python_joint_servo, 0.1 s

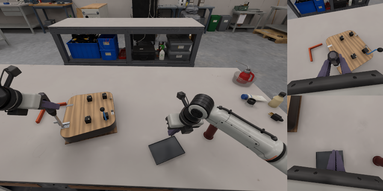R joints 46 33 -56 103 50 -85 44, 497 -117 69, 25 18 -95, 19 -97 -14, 2. L joints 75 84 -81 115 63 -55 39, 524 409 201, 61 0 -79, 0 -100 -1, 31. Torso joints 377. Base. Camera 154 2 595, 76 2 -65, 3 -100 0
right.servo_j([0.795, 0.579, -0.977, 1.802, 0.868, -1.487, 0.777])
right.gripper.move(0.002)
left.servo_j([1.306, 1.466, -1.406, 2.012, 1.103, -0.953, 0.684])
left.gripper.move(0.031)
torso.move(0.377)
base.move(0.000, 0.000, 0.000)

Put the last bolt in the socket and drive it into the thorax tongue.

right.servo_j([0.739, 0.592, -0.923, 1.836, 0.857, -1.435, 0.893])
right.gripper.move(0.000)
left.servo_j([1.301, 1.464, -1.411, 2.006, 1.105, -0.947, 0.685])
left.gripper.move(0.021)
